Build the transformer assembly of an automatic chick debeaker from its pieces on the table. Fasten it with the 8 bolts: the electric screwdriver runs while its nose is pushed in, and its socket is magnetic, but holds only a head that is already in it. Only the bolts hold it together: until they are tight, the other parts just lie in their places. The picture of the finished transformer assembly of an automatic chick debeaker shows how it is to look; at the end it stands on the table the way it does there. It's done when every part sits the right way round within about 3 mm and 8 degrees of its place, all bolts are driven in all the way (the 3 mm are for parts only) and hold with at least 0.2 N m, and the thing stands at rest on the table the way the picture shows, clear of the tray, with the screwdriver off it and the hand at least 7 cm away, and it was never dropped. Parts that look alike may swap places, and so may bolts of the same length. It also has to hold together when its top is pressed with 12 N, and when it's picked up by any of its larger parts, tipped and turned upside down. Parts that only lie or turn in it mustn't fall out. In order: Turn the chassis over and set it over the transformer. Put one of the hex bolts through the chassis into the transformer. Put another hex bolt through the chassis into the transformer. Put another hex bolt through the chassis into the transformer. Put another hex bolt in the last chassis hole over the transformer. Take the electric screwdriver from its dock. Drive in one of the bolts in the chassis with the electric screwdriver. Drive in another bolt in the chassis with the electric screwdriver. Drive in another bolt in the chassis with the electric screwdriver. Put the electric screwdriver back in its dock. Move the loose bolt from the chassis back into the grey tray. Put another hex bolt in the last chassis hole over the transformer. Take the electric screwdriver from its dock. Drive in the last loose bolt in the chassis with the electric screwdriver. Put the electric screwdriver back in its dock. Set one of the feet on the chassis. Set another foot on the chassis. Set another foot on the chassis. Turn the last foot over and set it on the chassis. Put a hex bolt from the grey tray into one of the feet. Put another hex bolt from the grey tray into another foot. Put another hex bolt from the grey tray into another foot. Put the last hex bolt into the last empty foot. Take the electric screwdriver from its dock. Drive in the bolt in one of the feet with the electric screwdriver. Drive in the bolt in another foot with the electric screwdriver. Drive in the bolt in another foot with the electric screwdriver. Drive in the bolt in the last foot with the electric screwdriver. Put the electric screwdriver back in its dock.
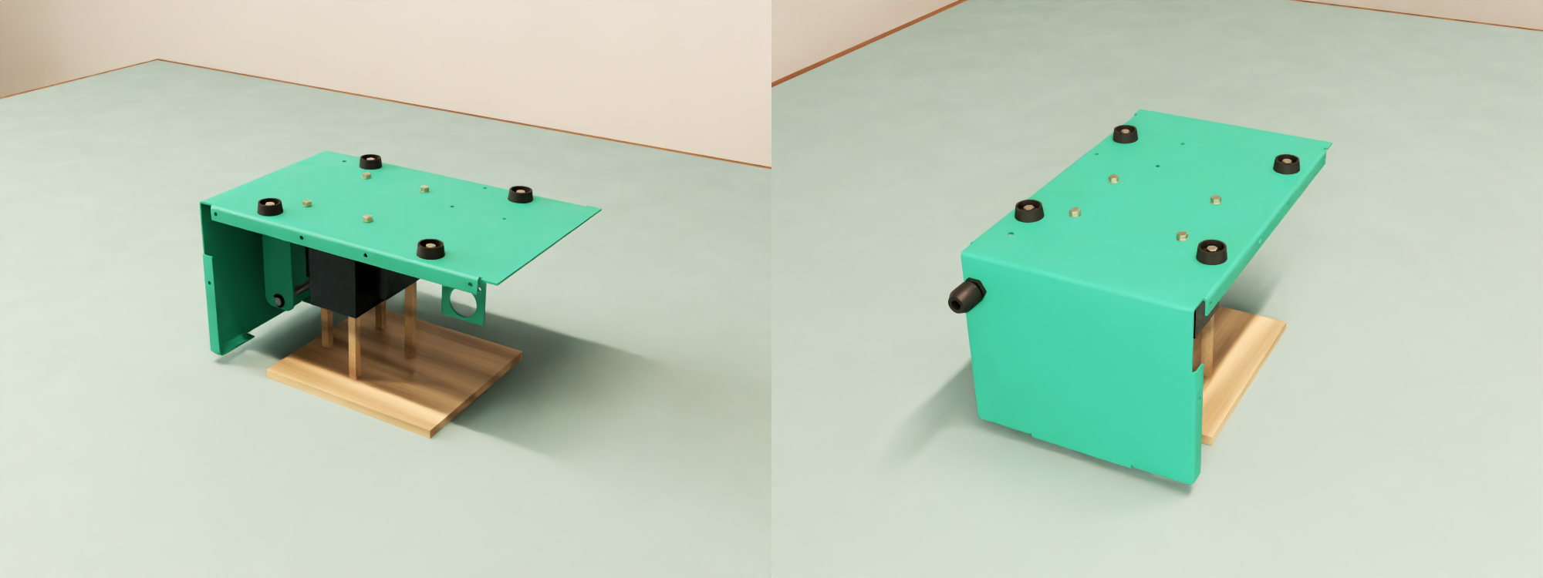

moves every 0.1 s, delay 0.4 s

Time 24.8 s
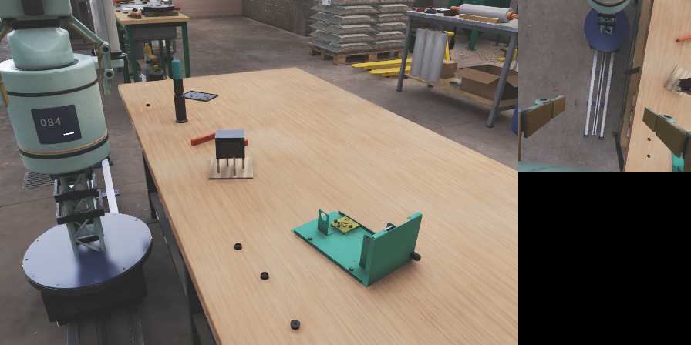C527 R399564451500600500592500538176e366384513

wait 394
R500495500
R501488500
R510484498
R522486496
R535493492500499500500
R545502491
R551510490500498500500
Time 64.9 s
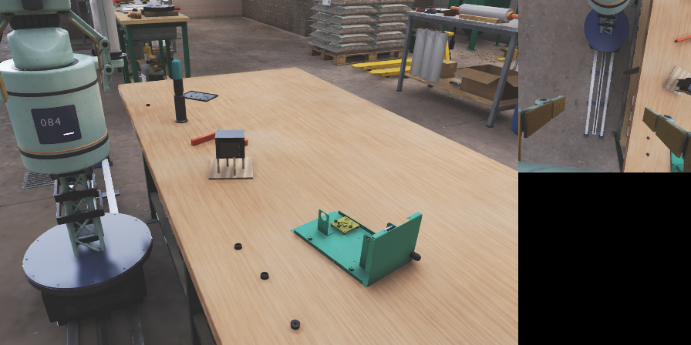C527 R399560451500600500593500538176e365383515

R552515490499498499500
R551516490498497498500
R551518490498497497496
R551519490
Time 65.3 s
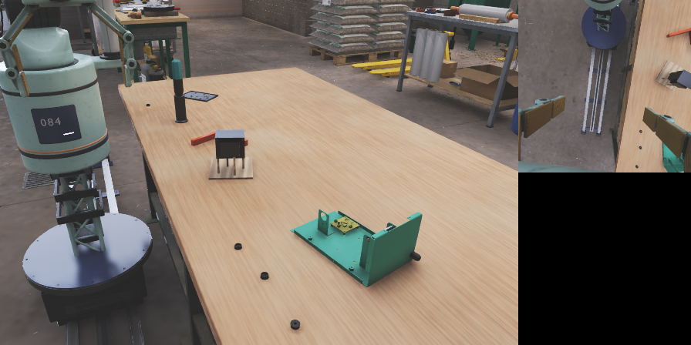C527 R414558448500600500592500539176e371384515

R550519490499498497495
R550519490498497497500
R550519490
R550519490498498497500
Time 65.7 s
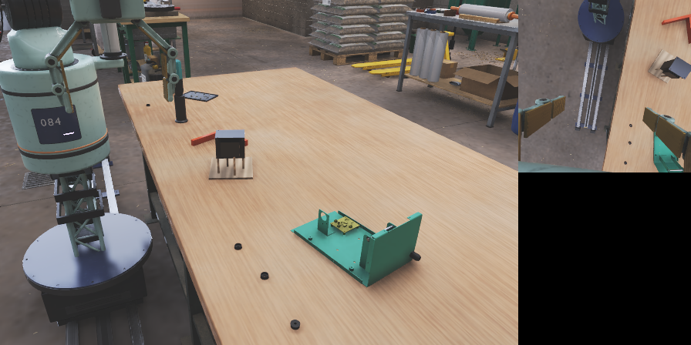C527 R436565444499600499591501542173e385392508

R551519490498497497497
R550519491498497497500
R551519491498498497500
R550519490498498497500
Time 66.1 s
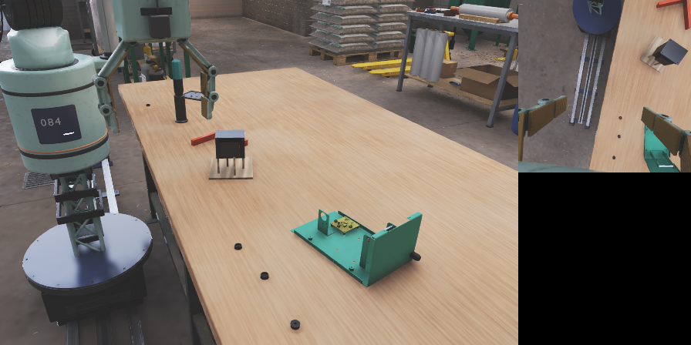C527 R456573440500600498589501545171e399402503

R550519490498497497497
R550519489498497497500
R551519489498498497500
R551520490498498497500
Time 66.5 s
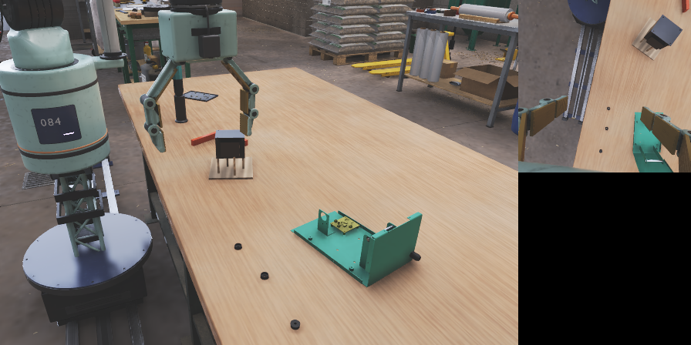C527 R477580437501600497588501548168e413413499

R551520490497498497500
R550519490497497497500
R550519489498497497500
R550520489498497497500
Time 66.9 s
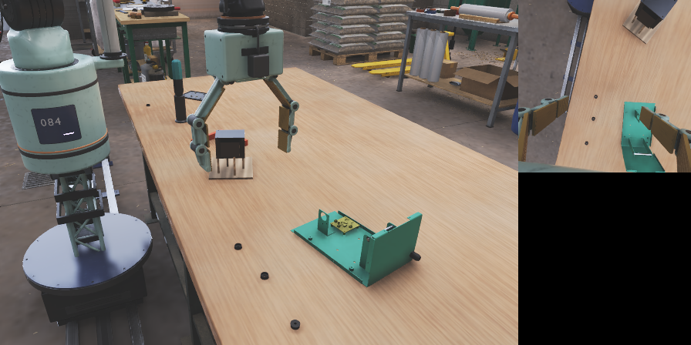C527 R501589432502600496586501551165e429430495

R550521489498498497500
R550522490497498497500
R549523489497498497500
R547526490498498497500
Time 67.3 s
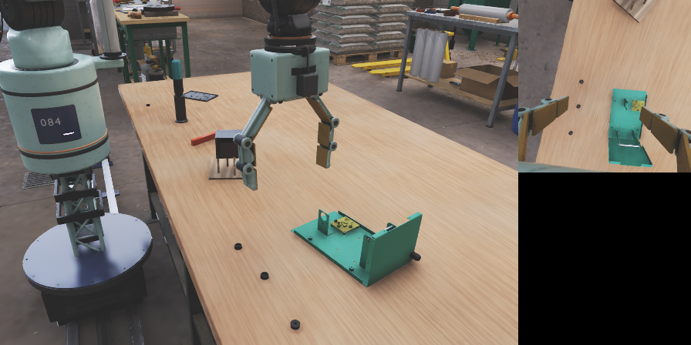C527 R519595429502600495584501554165e439442493

R542528489498498497500
R534529491
R524528493
R513522494
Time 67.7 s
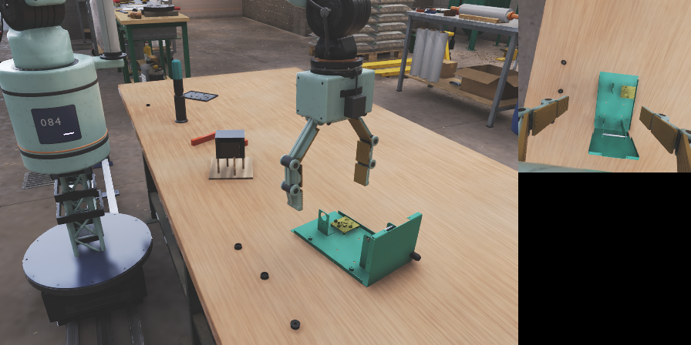C527 R539604425503600493583501556165e451461491

R506518496
R502511497
hold
hold
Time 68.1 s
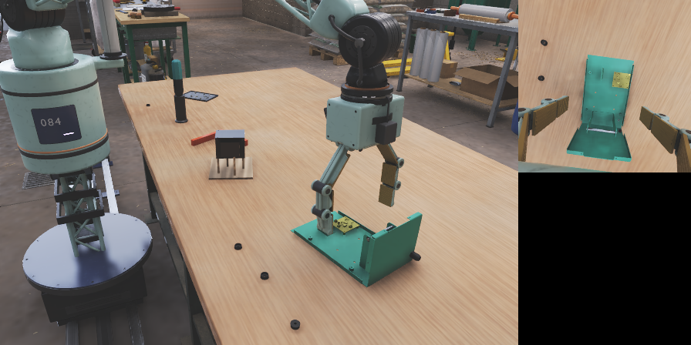C527 R552615422504600493582501557165e459482490

hold
hold
hold
hold
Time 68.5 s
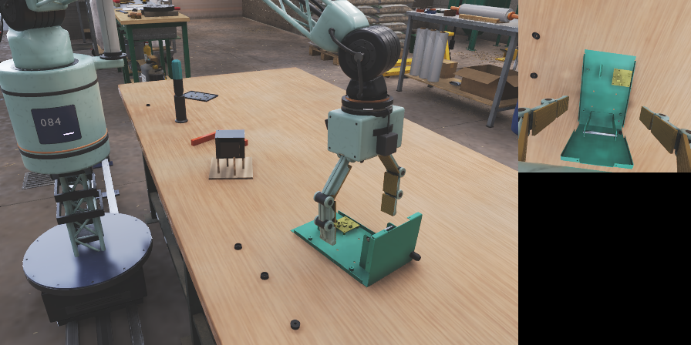C527 R552619421505600492582500558165e460485489

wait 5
R500501500500500499492
R500505500
R499510499500499500487
R500515498
R500517498
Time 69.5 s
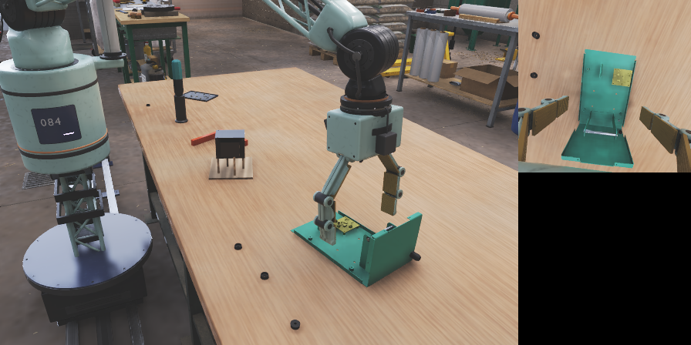C527 R553619421506600492582500558165e460485489

R500517498
R501515499
R501512499
R501510499
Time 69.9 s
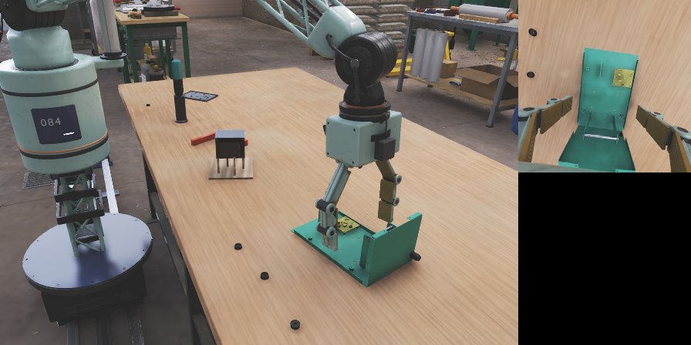C527 R552623421506599492581500558152e460487488

R501507499
hold
hold
hold
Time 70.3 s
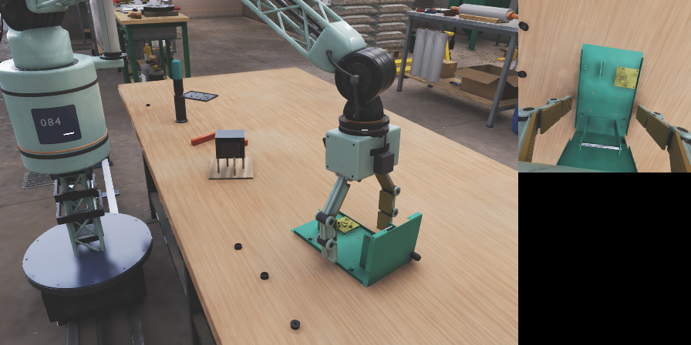C527 R553629420506600492581500558152e461492487

R499500500500500500468
hold
hold
hold
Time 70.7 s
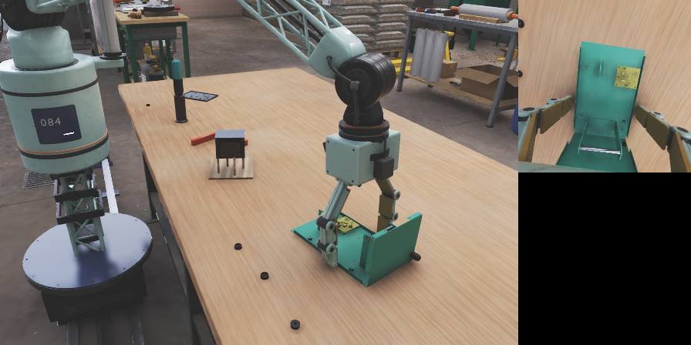C527 R553630420506599492581500558152e461494487

R500500500
hold
hold
hold
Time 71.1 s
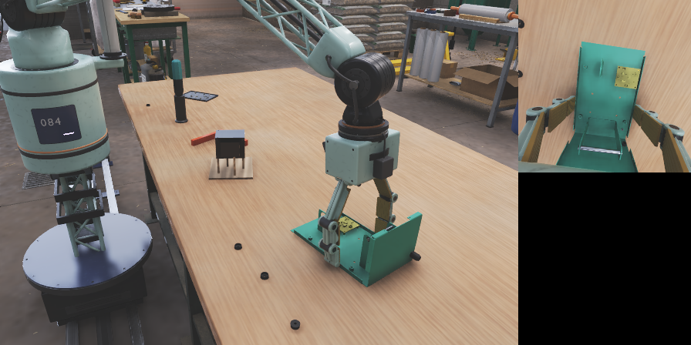C527 R553630420506599492581499558137e461493487

hold
hold
hold
hold
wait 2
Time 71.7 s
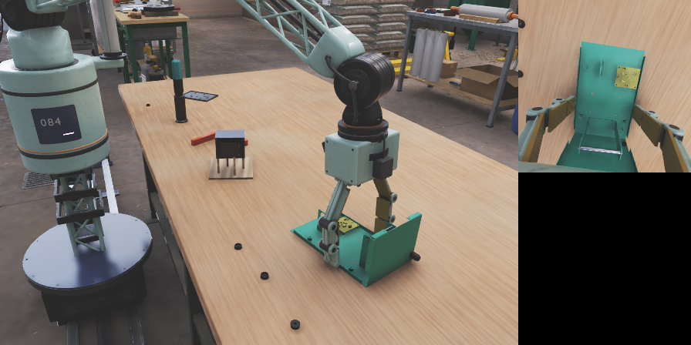C527 R553630420506599492581499558137e461493487

hold
hold
hold
hold
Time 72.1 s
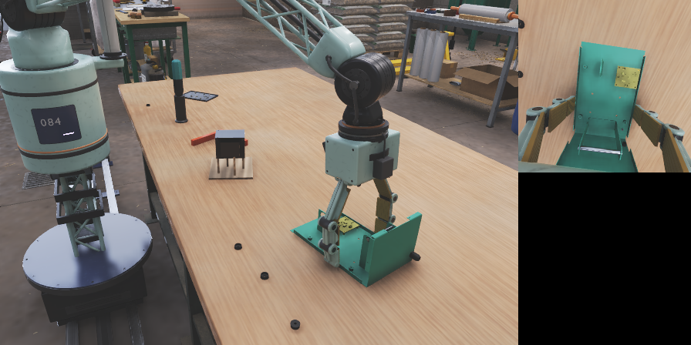C527 R553630420506599492581500558137e461493487

hold
hold
hold
hold
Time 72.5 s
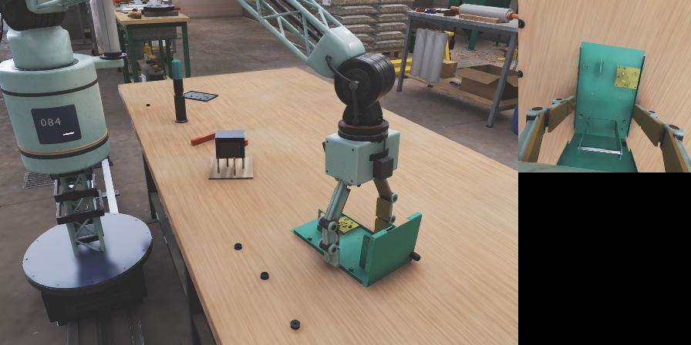C527 R553630420506599492581499558137e461493487

hold
hold
hold
hold
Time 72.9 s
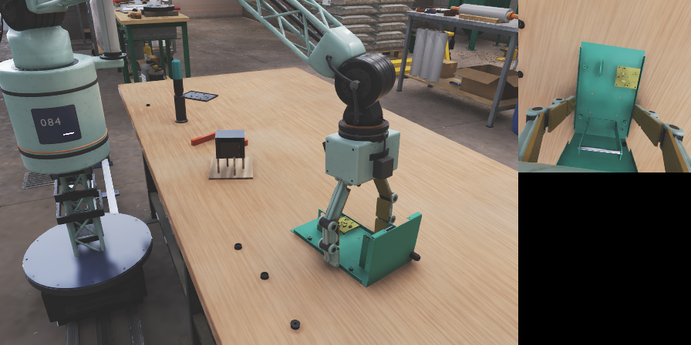C527 R553630420506599492581500558137e461493487

hold
hold
hold
hold
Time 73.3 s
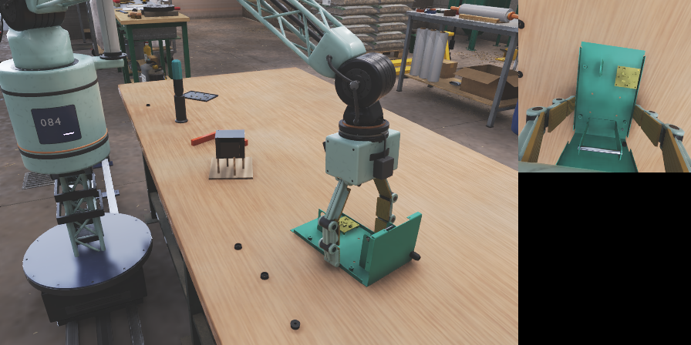C527 R553630420506599492581500558137e461494487

hold
hold
hold
hold
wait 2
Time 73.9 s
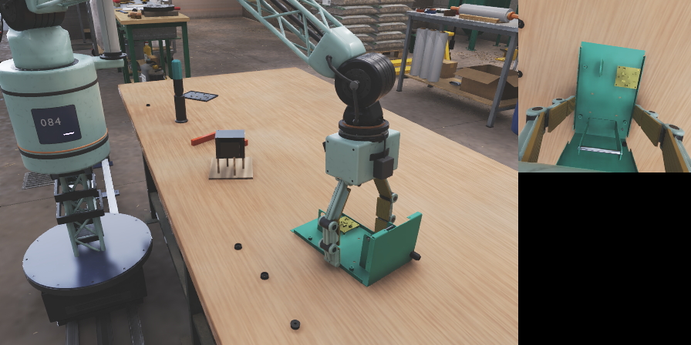C527 R553630420506599492581500558137e461493487

hold
hold
hold
hold
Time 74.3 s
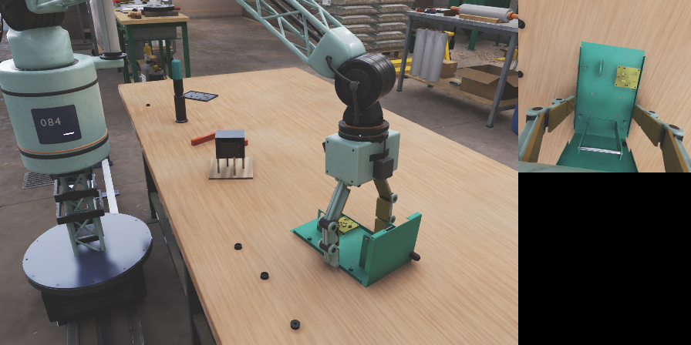C527 R553630420506600492581500558137e461494487

hold
hold
hold
hold
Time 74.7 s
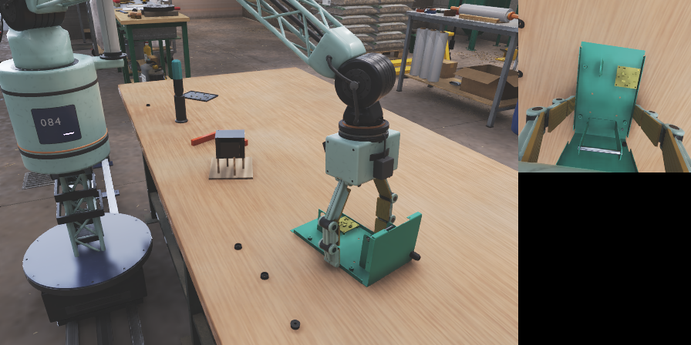C527 R553631420506599492581500558137e461494487

hold
hold
hold
hold
hold
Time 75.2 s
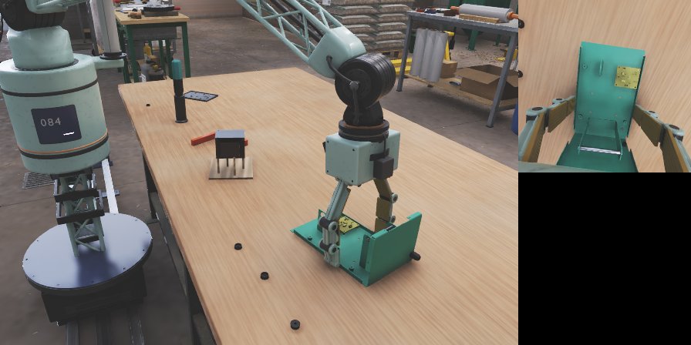C527 R553630420506599492581500558137e461493487

hold
hold
hold
hold
hold
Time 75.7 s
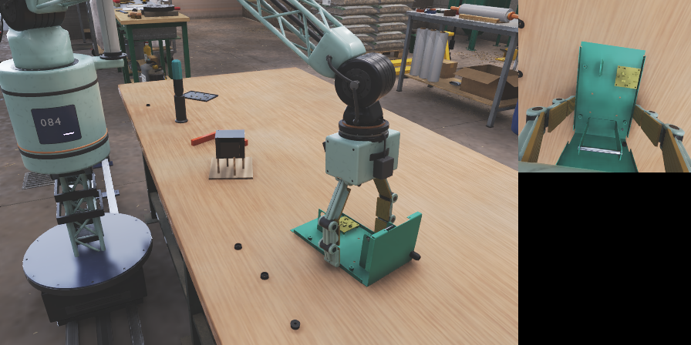C527 R553631420506599492581500558137e461494487

hold
hold
hold
hold
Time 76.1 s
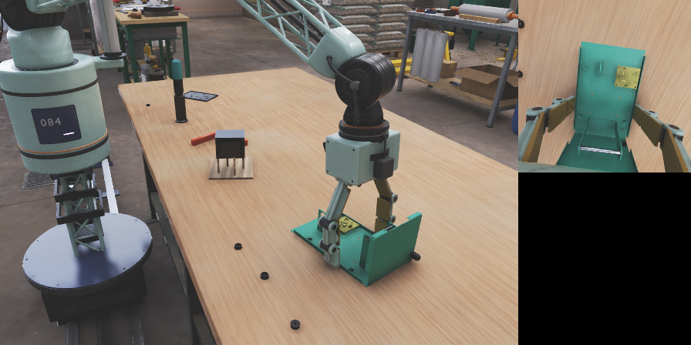C527 R553630420506600492581500558137e461494487

hold
hold
hold
hold
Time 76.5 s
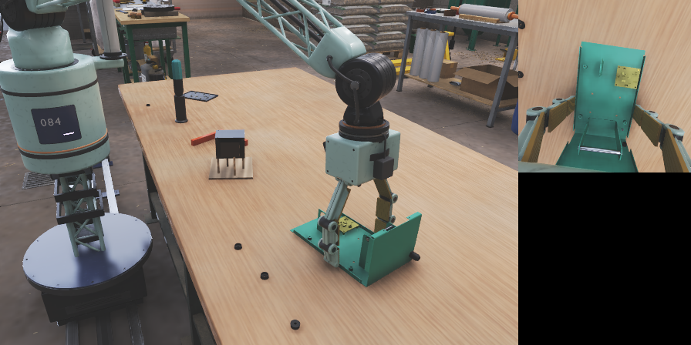C527 R553631420506600492581500558137e461494487

hold
hold
hold
hold
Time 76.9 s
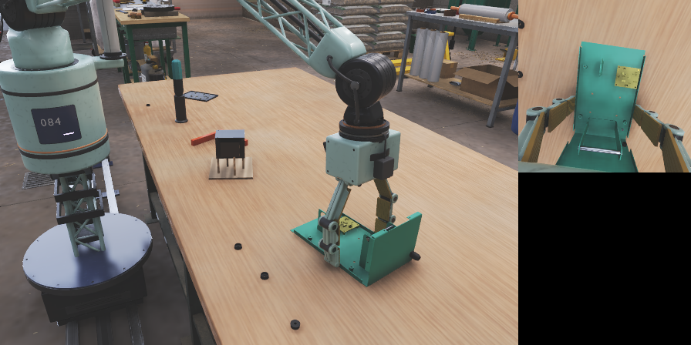C527 R553631420506600492581500558137e461494487

hold
hold
hold
hold
hold
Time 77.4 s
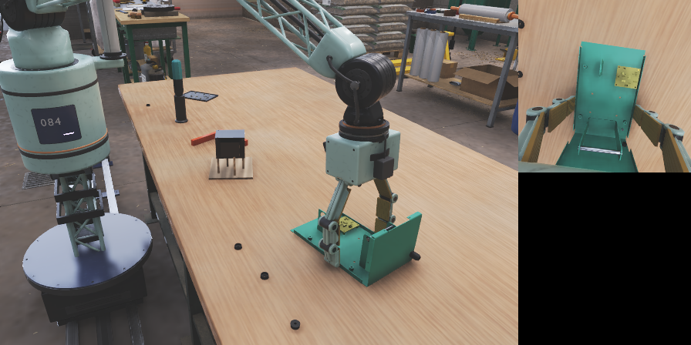C527 R553631420506600492581500558137e461494487

hold
hold
hold
hold
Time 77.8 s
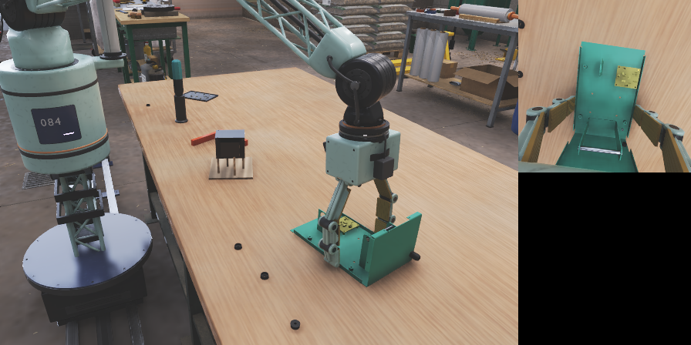C527 R553631420506600492581500558137e461494487

hold
hold
hold
hold
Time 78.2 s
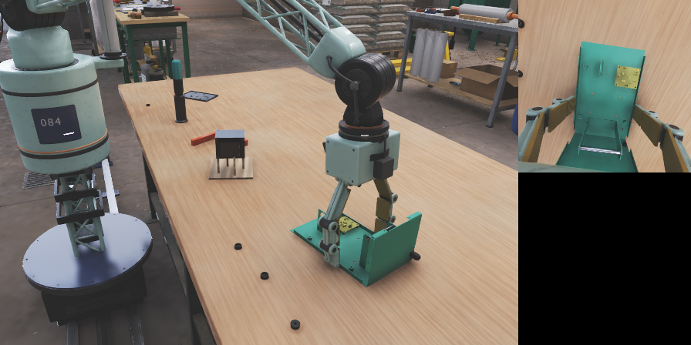C527 R553630420506599492581500558137e461494487

hold
hold
hold
hold
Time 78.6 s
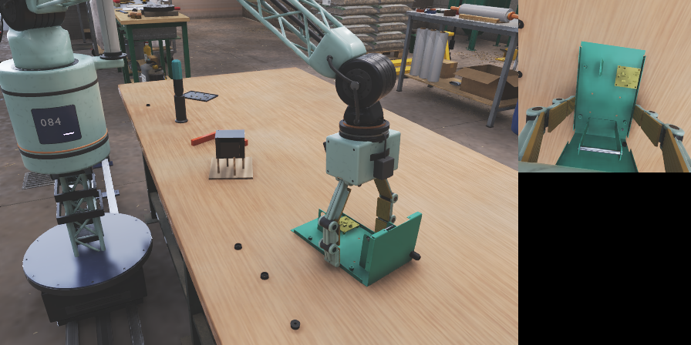C527 R553631420506599492581500558137e461494487

hold
hold
hold
hold
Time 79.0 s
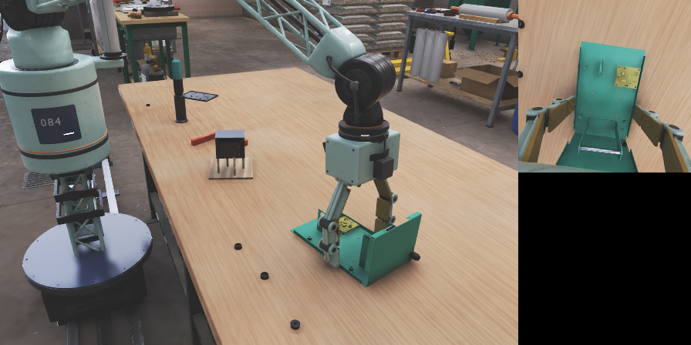C527 R553631420506600492581500558137e461494487

hold
hold
hold
hold
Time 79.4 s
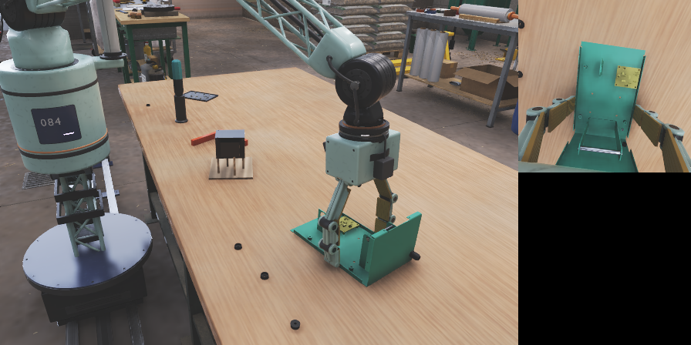C527 R553631420506600492581500558137e461494487

hold
hold
R500498500
R500492500
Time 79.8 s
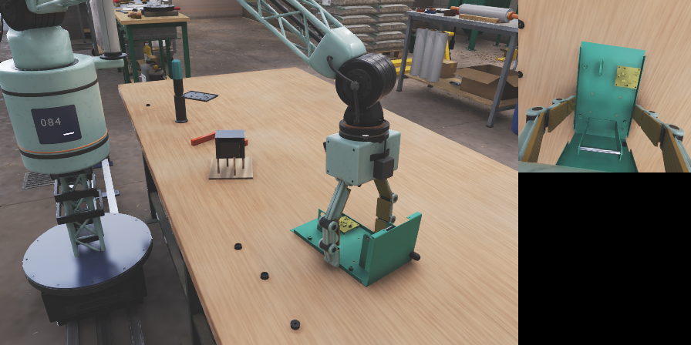C527 R553631420505600492582500558137e461494487

R500484500
R498476503
R496472506502501501500
R493473511506505503500
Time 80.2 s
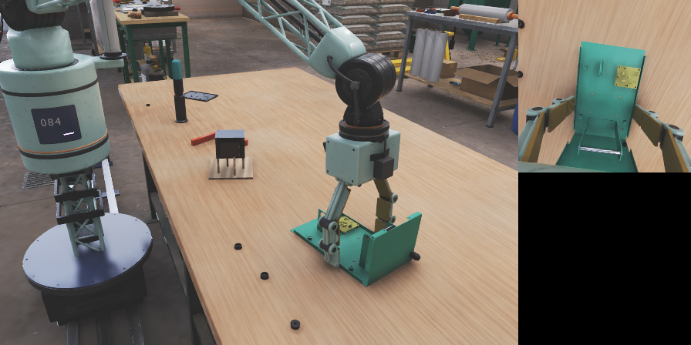C527 R553631420506600492581500558137e461494487

R490476515510508506500
R489484517513510507500
R489486517515511507500
R489488517516511506500
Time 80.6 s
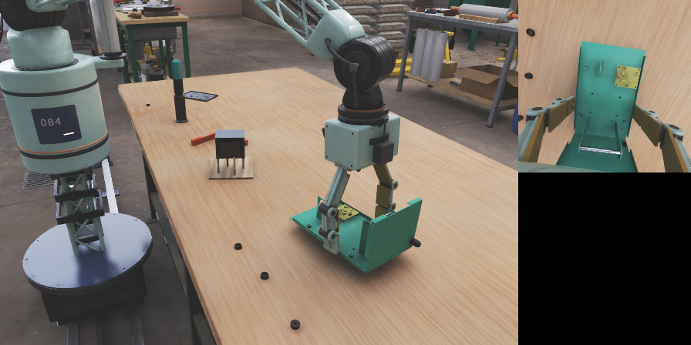C527 R551620422505600495583499556137e460486488

R488489518517511505500
R487491518517511505500
R487490518517511504500
R488491519518510503500
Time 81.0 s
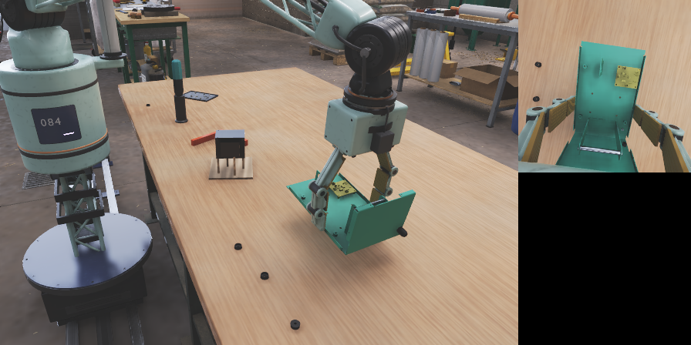C527 R547614429496599514591498542137e459494484

R487491519518510503500
R486493519518510502500
R487492519518511501500
R487491519518511501500
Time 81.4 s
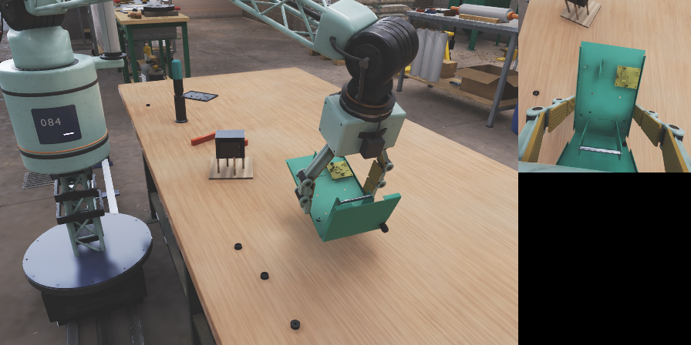C527 R543611436495594533596495529137e458501480

R487491519519511500500
R486492519518510499500
R486492519518510498500
R487492519517510498500
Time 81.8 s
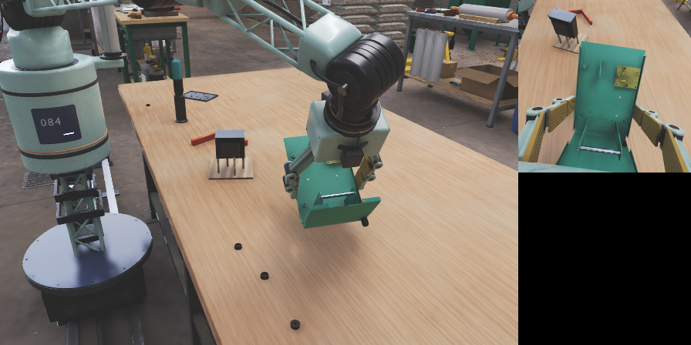C527 R537608444499584555599493512137e453506473

R487493519517510498500
R486493519517510497500
R486493519517510496500
R486493519517509495500
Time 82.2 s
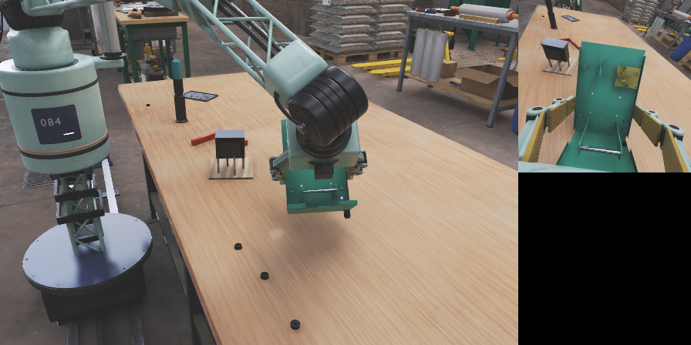C527 R532605453512565575599490493137e445502465

R487494519516509495500
R487496519516509495500
R486496519516509494500
R485498520515508493500
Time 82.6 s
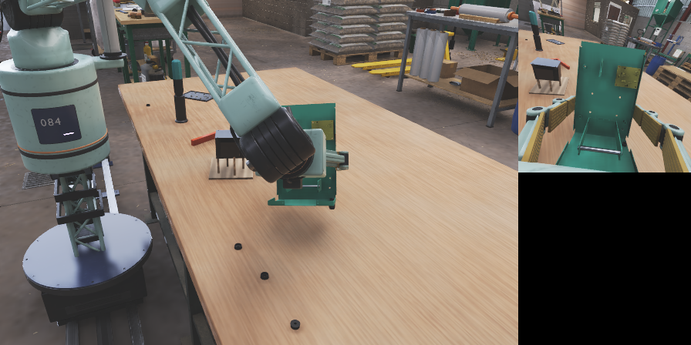C527 R526603461528545585596487476137e438496460

R485501520514507493500
R487507519511505494500
R489513516508503496500
R493515509504501498500
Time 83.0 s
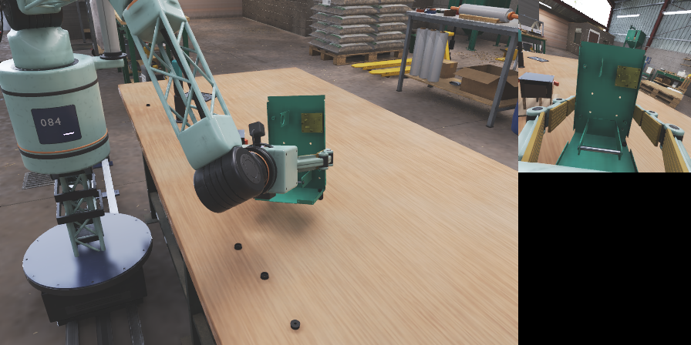C527 R521602469543522587590485459137e433496456

R497513503
R499507500
R500503501
hold
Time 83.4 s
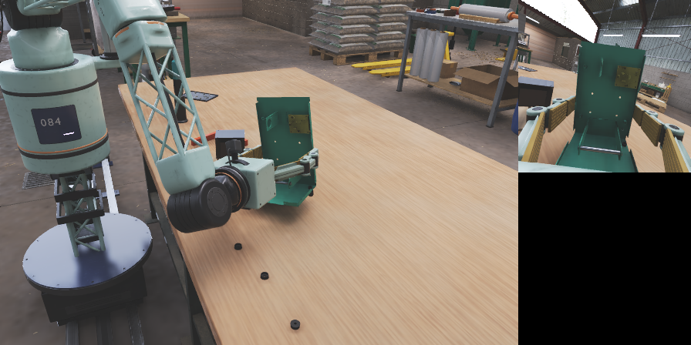C527 R517606475550509586586485451137e432499454

hold
hold
hold
hold
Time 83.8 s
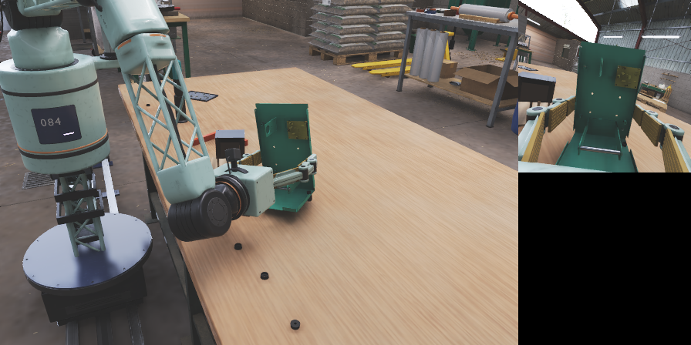C527 R517609475550509586586485452137e433504454

hold
hold
hold
hold
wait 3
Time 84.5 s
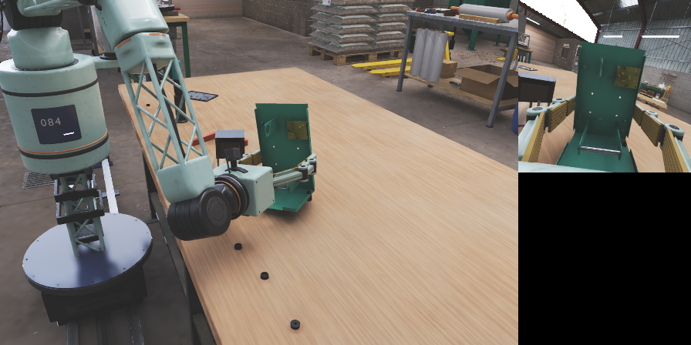C527 R517609475550509586586485452137e433503454

R500501500
hold
R500502500
R499501500
R499501500
R500501500
R500501500
R500501500
